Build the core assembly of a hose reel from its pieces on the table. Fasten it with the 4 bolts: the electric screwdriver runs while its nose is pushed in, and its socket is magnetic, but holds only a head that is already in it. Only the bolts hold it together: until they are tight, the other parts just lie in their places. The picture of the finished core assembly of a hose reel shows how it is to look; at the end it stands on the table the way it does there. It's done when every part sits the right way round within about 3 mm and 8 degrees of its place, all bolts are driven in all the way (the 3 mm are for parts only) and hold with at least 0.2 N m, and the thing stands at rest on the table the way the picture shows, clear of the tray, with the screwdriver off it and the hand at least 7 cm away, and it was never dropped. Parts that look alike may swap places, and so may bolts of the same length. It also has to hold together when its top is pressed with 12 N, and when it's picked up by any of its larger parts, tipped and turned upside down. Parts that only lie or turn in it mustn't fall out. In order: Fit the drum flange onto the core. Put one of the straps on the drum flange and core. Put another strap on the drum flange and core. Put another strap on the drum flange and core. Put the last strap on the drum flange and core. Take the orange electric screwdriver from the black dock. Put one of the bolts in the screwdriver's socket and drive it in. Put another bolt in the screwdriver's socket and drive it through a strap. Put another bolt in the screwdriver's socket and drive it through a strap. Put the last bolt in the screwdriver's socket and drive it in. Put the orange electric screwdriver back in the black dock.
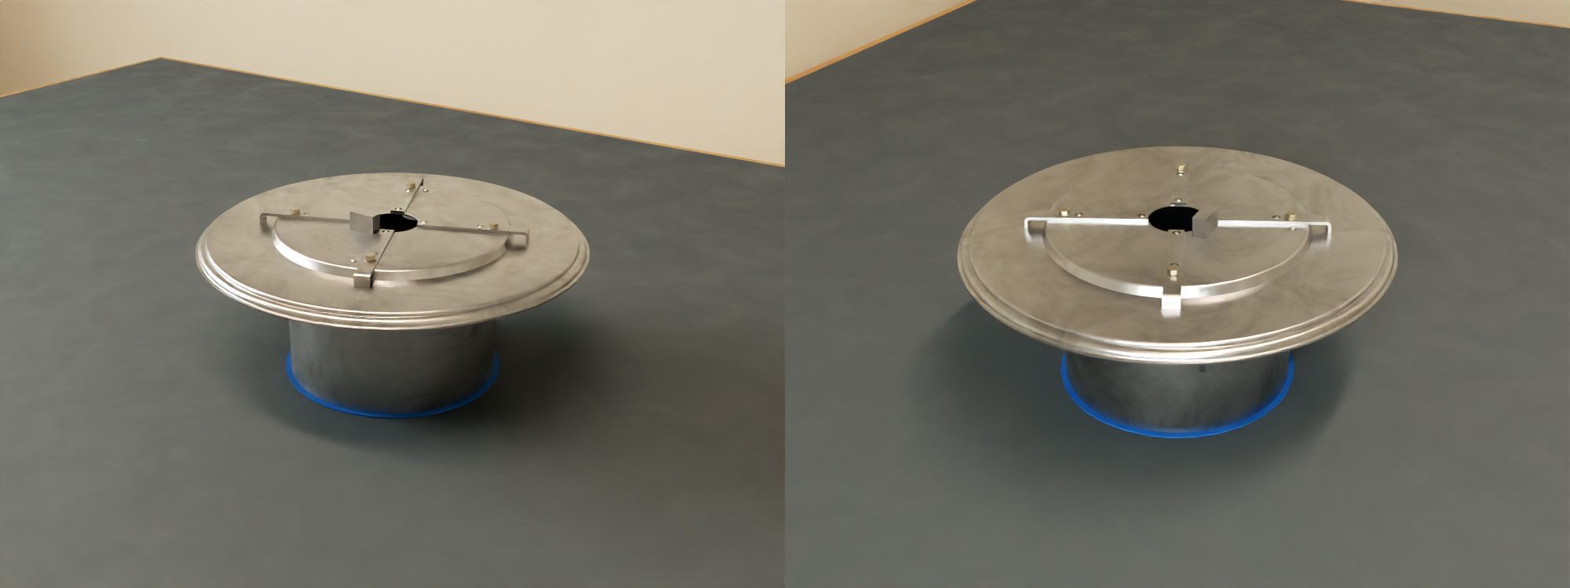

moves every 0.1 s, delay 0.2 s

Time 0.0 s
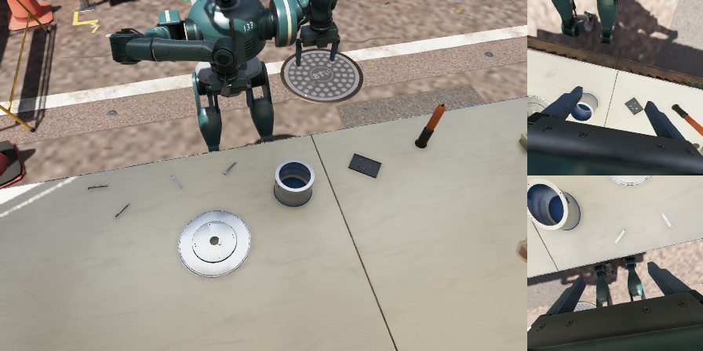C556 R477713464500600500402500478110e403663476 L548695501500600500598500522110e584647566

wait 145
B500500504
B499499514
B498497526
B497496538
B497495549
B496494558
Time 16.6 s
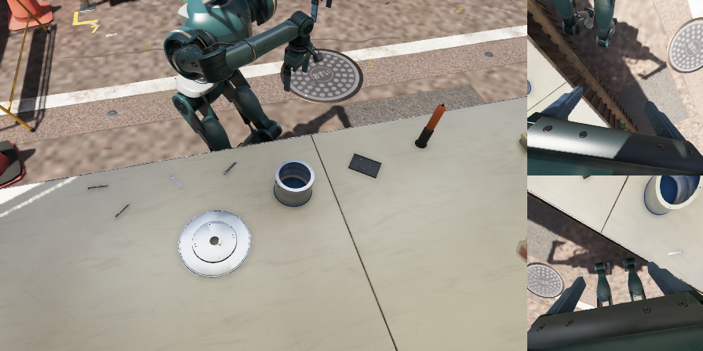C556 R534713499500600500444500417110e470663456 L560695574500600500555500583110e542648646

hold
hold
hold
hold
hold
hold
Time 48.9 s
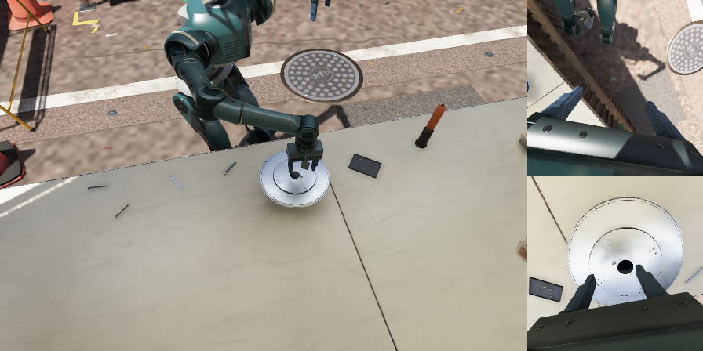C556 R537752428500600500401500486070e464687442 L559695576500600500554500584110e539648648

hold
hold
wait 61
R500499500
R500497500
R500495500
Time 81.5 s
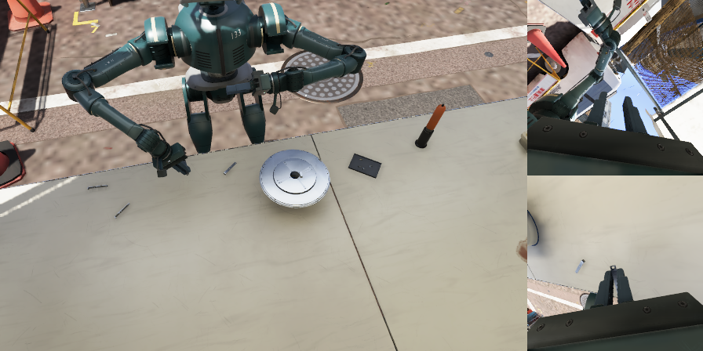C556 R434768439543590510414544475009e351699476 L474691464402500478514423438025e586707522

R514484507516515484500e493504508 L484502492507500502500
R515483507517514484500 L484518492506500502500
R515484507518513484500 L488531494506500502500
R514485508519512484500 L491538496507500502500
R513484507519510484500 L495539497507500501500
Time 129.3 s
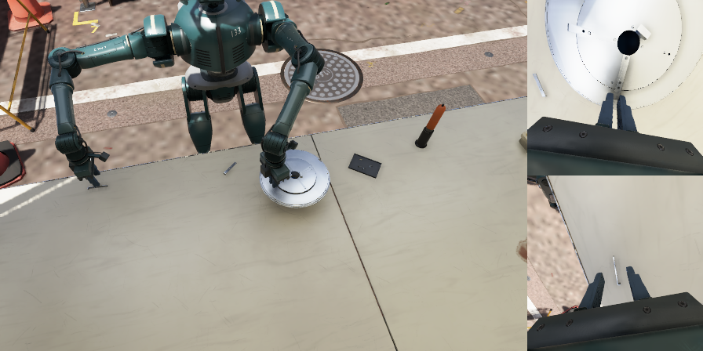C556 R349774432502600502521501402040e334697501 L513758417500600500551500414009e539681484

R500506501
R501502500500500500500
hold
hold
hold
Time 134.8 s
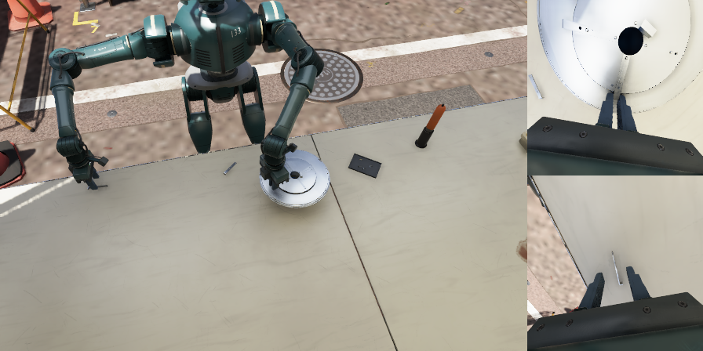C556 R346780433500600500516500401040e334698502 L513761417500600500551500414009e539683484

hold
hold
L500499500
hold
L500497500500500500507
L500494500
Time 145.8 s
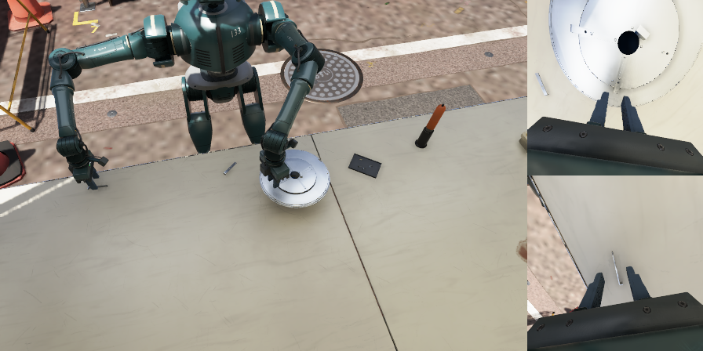C556 R346780433500600500516500401040e334698502 L513756417500600500551500414024e540680484

R502503500
R504505500500501500500
R505507500
R506509501500501500500
R506509501
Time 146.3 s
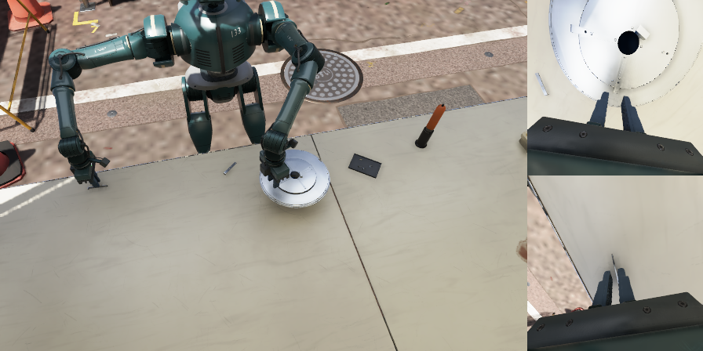C556 R347781433500600500515500401012e334698501 L513756417500600500551500414024e540680484

R505507500500501500500
R503506499
R502506500
R501505500
R500503500
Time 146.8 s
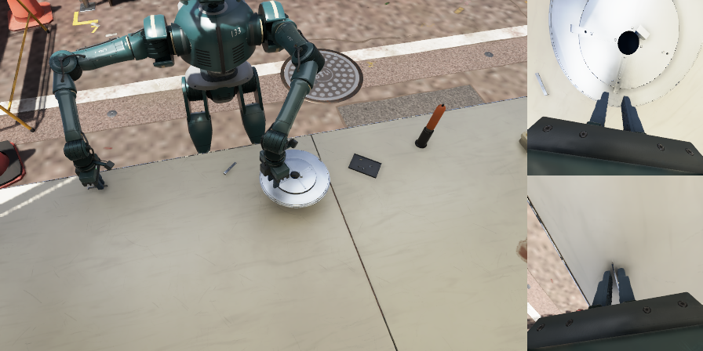C556 R350785433500600500514500401012e335698499 L513756417500600500551500414024e540680484

R500502500
hold
hold
hold
hold
hold
hold
hold
hold
R500501500
R500502500
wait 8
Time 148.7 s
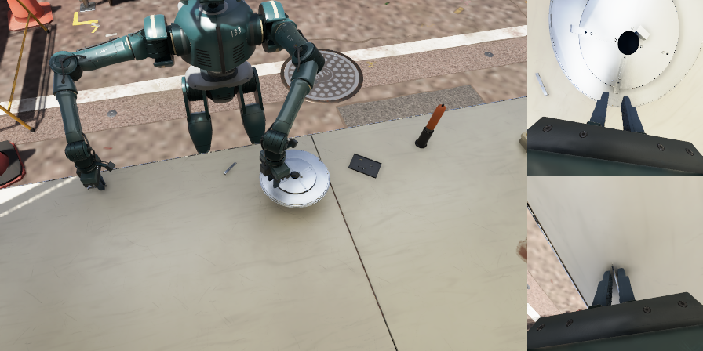C556 R350786433500600500514500401012e335698498 L513756417500600500551500414024e540680484

hold
R500502500500500500497
R500502500500500500507
R500502500500500500497
L500501499
hold
R500502500500500500497
hold
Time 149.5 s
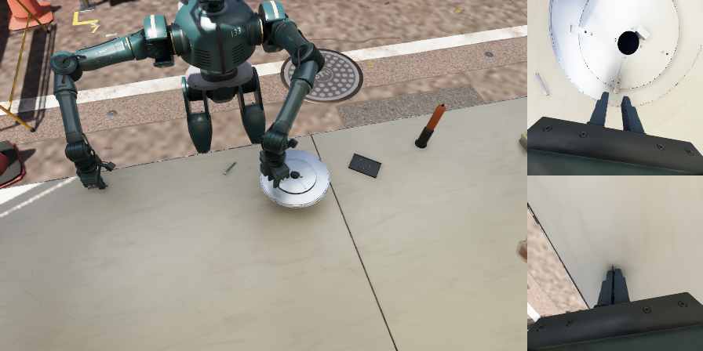C556 R350786433500600500514500401002e335698498 L513756417500600500551500414024e539680484

hold
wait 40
R500500501 L499497501
R500497501 L498494502500502500497
R500491501 L493489505501506501500
R501484500 L488485510501511501500
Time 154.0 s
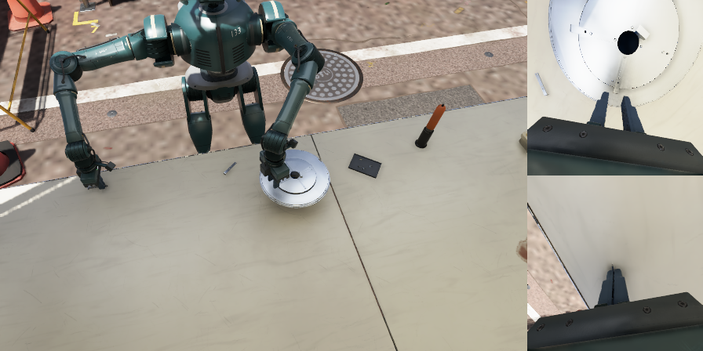C556 R350786433500600500514500401001e335698498 L513756417500600500551500414024e539680484

R508480501500503497500 L481483516501517502500
R517479504502507494500 L476483522501523503500
R528479507504511491500 L472485525501527503500
R539479508505515487500 L470487525500528503500
R547480510507518484500 L469488525500528504500
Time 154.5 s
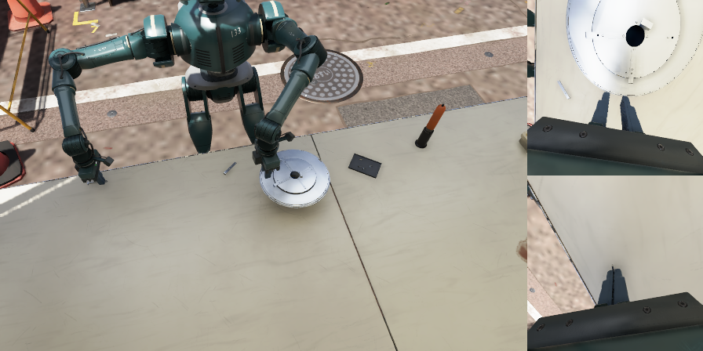C556 R353778434504600501509500400001e334698502 L505748424497600501529502404021e541674487

R552481512509520482500 L469488526500528504500
R555481512511520481500 L469487527500529504500
R556481512512520481500 L468485528500529505500
R555480512514520482500 L470485527499528505500
R555479512515519482500 L472486526499528504500
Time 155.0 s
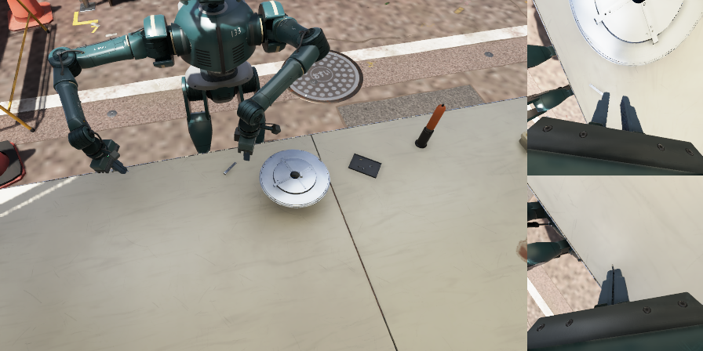C556 R378768439534594508479516404001e333697502 L489742438492600504476502403021e543669489

R555478511517518482500 L471486526499529505500
R555478509518517483500 L469486527498529505500
R554478509519516483500 L468487528498528505500
R553479511520515483500 L468486528498527505500
R554478512521514483500 L469487527498527505500
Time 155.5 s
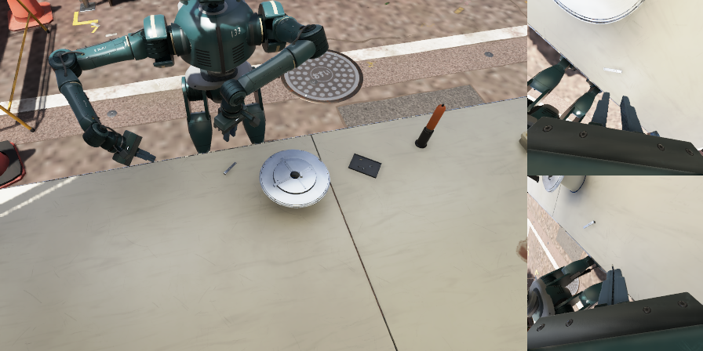C556 R407757445565575515459551424001e335698499 L473734452486599507431495428021e542667490

R555477511522512484500e509499483 L471489526497526505500
R554477510523511484500 L476494522497522505500
R552478511523510484500 L480499516498517504500
R547480511522508485500 L486505510499511502500
R541482510520506487500 L491509504500505501500
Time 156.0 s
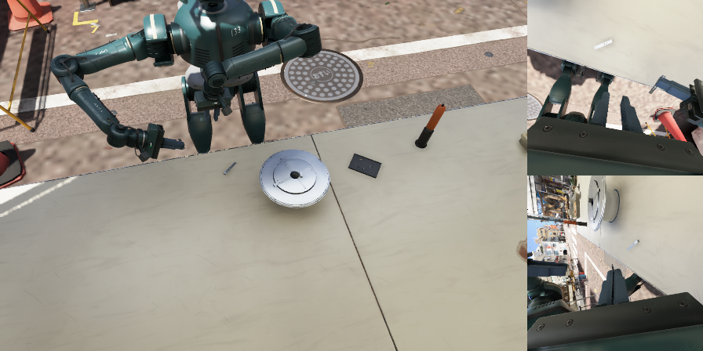C556 R436744451587545520465585461001e339698491 L457728466482598509406485468021e537666488

R532486507515505490500 L496509501500502501500
R522490504511503493500 L498507500
R512494502506501496500 L499504500
hold
hold
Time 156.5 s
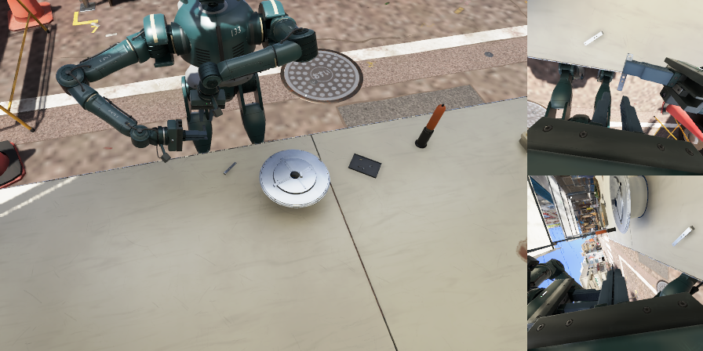C556 R455736455596520521481598494001e344701484 L453731468480598510404483479021e534668487

hold
hold
R500500500
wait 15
L500501500500500500497
hold
L500502499500500500497
L499504499
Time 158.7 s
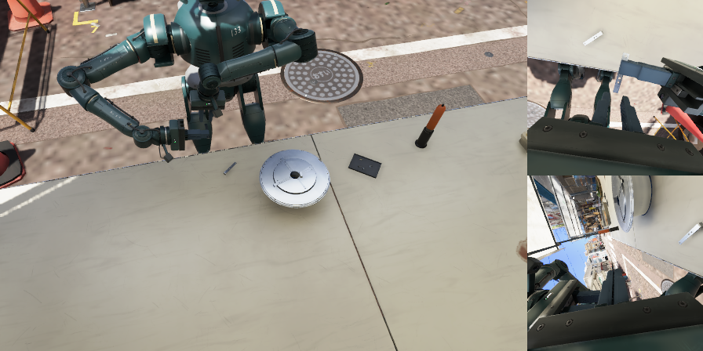C556 R456735455596518521483598496001e345702483 L453732468480598510404483479019e534669486

L499506499
L500507499
L500507499500501500500
L499506500
L499504500
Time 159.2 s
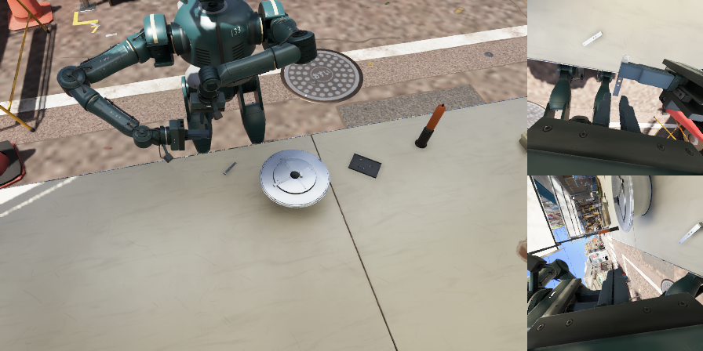C556 R456735455596518521483598496001e345702483 L452734468480598510404483479016e534670486

L499502500
L499501500
L499501500500500500497
hold
L500500500500500500497
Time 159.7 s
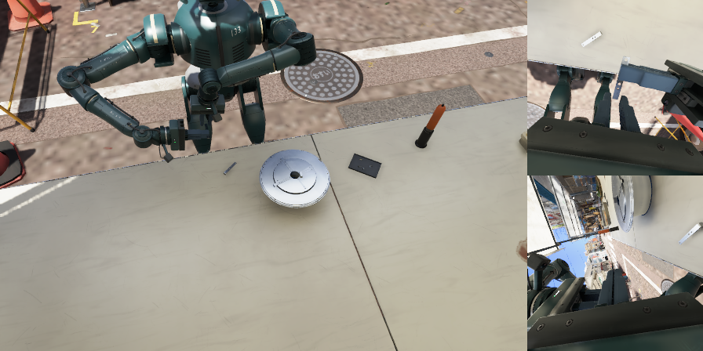C556 R456735455596518521483598496001e345702483 L452736468481598510404483480016e533671485

L500500500500500500497
hold
L500499500500500500497
hold
hold
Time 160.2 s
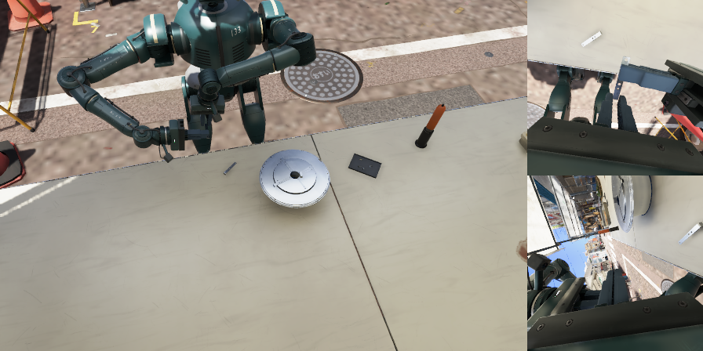C556 R456735455596518521483598496001e345702483 L452736468481598510404483480010e533671485

hold
hold
L500500500
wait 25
R500500500500501500514
hold
R500500500500500500500
hold
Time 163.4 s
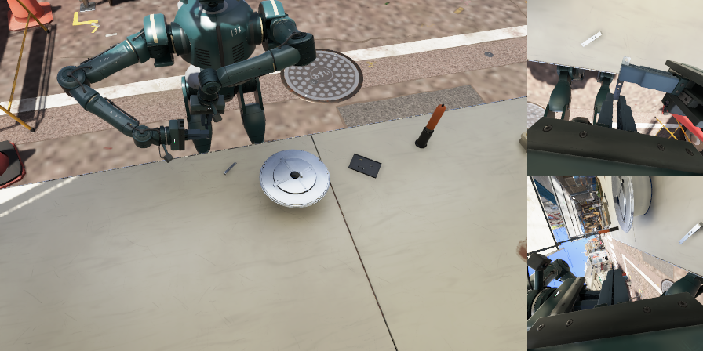C556 R456735455596518521483598496005e344702484 L452736468481598510404483480009e533671485

R498500500
R495499499
R490498498
R485497497
R485497497 L500499500
